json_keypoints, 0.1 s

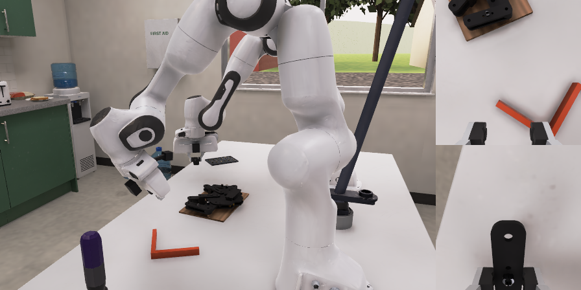R 617 -274 75, 0 0 -100, -89 -46 0, 25. L 506 276 149, -25 -43 -87, -87 50 0, 40. Camera 18 1080 545, 33 -91 -26, -94 -34 -1
{"right": {"points": [617.3, -274.4, 194.7, 637.1, -264.2, 74.7, 597.3, -284.7, 74.7]}, "left": {"points": [536.0, 328.0, 253.3, 480.3, 291.1, 149.1, 532.2, 261.3, 149.2]}}

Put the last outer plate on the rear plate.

{"right": {"points": [596.5, -258.1, 211.7, 613.0, -246.7, 91.7, 579.9, -269.7, 91.7]}, "left": {"points": [535.9, 328.1, 253.4, 480.3, 291.2, 149.2, 532.1, 261.4, 149.3]}}
